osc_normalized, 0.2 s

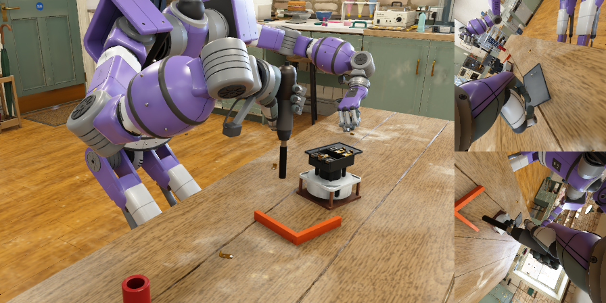R 563 -224 1034, 67 66 -35, -73 67 -14, 0, tips 64 97 78, 21 36 80, 6 31 70, -11 30 66. L 430 380 805, 27 -5 -96, 13 99 -2, 2, tips 18 -34 106, 18 -60 108, 6 -44 74, -10 -40 66. Base. Camera 883 -948 1254, -53 77 -36, 82 57 0

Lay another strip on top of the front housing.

[0.000, 0.000, 0.000, 0.000, 0.000, 0.000, 1.00, 0.000, 0.000, 0.000, 0.000, 0.000, 0.000, 0.000, 0.000, 0.000, 0.000, 0.000, 0.000, -0.031, 0.197, 0.001, 0.009, 0.131, 0.180, 0.96, 0.000, 0.000, 0.000, 0.000, 0.000, 0.000, 0.000, 0.000, 0.000, 0.000, 0.000, 0.000, 0.000, 0.000, 0.000]
